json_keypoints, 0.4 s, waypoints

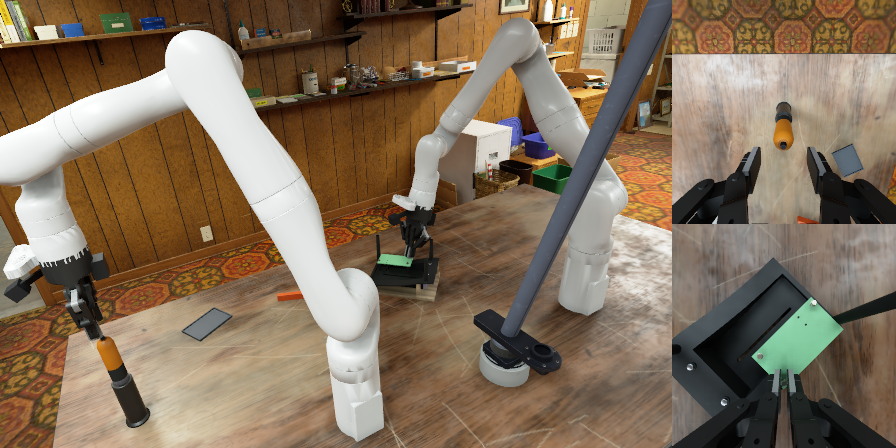R 420 -63 82, 0 26 -97, 100 -3 -1, 6. L 302 733 264, 0 0 -100, 100 0 0, 51. Camera -446 567 708, 82 -37 -44, -45 -89 -9
{"right": {"points": [420.5, -94.5, 197.7, 407.6, -62.7, 82.0, 433.3, -63.3, 81.9]}, "left": {"points": [301.9, 732.9, 383.8, 337.2, 733.3, 263.8, 266.5, 733.4, 263.8]}}

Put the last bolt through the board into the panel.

{"right": {"points": [420.5, -94.5, 197.8, 401.7, -62.6, 82.1, 439.2, -63.5, 81.8]}, "left": {"points": [301.9, 732.9, 383.9, 337.2, 733.2, 263.9, 266.6, 733.4, 263.9]}}
